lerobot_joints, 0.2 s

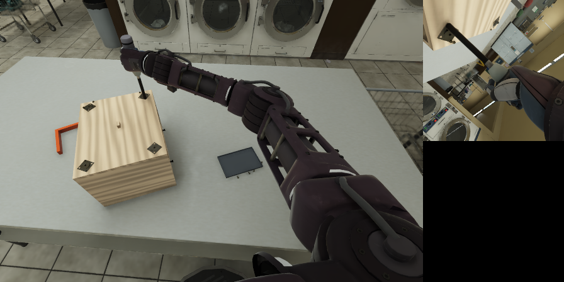R joints 71 26 -70 69 17 -22 -39, 759 -84 330, 96 -26 -9, 25 96 -13, 0, tips 30 53 86, 17 30 59, 5 29 59, -8 25 55, -18 25 53. Torso joints 693. Base. Head -26 51. Camera 119 -35 648, 56 -27 -78, -44 -90 0
{"j1.pos": 71.5, "j2.pos": 25.9, "j3.pos": -69.9, "j4.pos": 68.8, "j5.pos": 17.0, "j6.pos": -21.8, "j7.pos": -39.2, "grip.pos": 0, "thumb_x.pos": 29.6, "thumb_y.pos": 53.3, "thumb_z.pos": 86.1, "index_x.pos": 16.6, "index_y.pos": 30.0, "index_z.pos": 58.8, "middle_x.pos": 4.8, "middle_y.pos": 28.7, "middle_z.pos": 58.7, "ring_x.pos": -7.5, "ring_y.pos": 25.4, "ring_z.pos": 55.0, "little_x.pos": -17.7, "little_y.pos": 24.6, "little_z.pos": 53.4, "t1.pos": 693.4, "forward.pos": 0.0, "left.pos": 0.0, "turn_left.pos": 0.0, "pan.pos": -25.8, "tilt.pos": 51.4}

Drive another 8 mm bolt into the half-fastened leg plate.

{"j1.pos": 71.0, "j2.pos": 25.7, "j3.pos": -69.7, "j4.pos": 68.8, "j5.pos": 16.4, "j6.pos": -21.7, "j7.pos": -39.1, "grip.pos": 0, "thumb_x.pos": 28.4, "thumb_y.pos": 55.6, "thumb_z.pos": 85.2, "index_x.pos": 18.3, "index_y.pos": 39.0, "index_z.pos": 45.8, "middle_x.pos": 4.8, "middle_y.pos": 37.9, "middle_z.pos": 50.0, "ring_x.pos": -8.6, "ring_y.pos": 35.5, "ring_z.pos": 45.2, "little_x.pos": -18.1, "little_y.pos": 33.7, "little_z.pos": 39.7, "t1.pos": 693.2, "forward.pos": 0.0, "left.pos": -0.1, "turn_left.pos": 0.0, "pan.pos": -25.7, "tilt.pos": 51.4}
